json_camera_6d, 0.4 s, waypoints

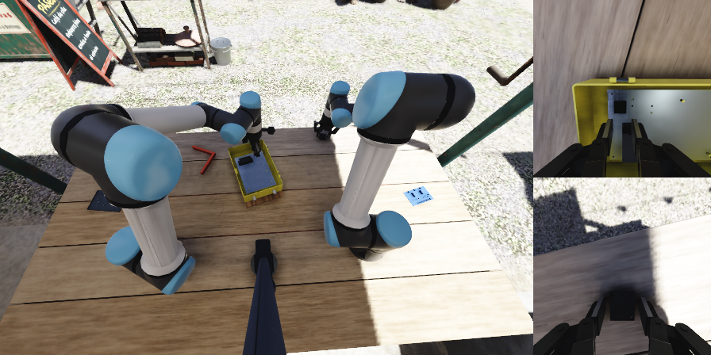R 306 -231 1075, 0 50 87, 99 14 -8, 46. L -57 -134 947, 0 49 87, 34 82 -46, 26. Camera 847, 0 -50 -87
{"right": {"position": [0.306, -0.231, 1.075], "rotation": [0.162, -0.854, 0.494, 0.987, 0.141, -0.080], "gripper": 0.046}, "left": {"position": [-0.057, -0.134, 0.947], "rotation": [0.941, -0.295, 0.166, 0.339, 0.818, -0.464], "gripper": 0.026}}

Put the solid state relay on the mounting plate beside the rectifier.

{"right": {"position": [0.306, -0.231, 1.075], "rotation": [0.162, -0.855, 0.493, 0.987, 0.141, -0.080], "gripper": 0.046}, "left": {"position": [-0.109, -0.158, 0.914], "rotation": [0.906, -0.368, 0.208, 0.423, 0.787, -0.449], "gripper": 0.026}}
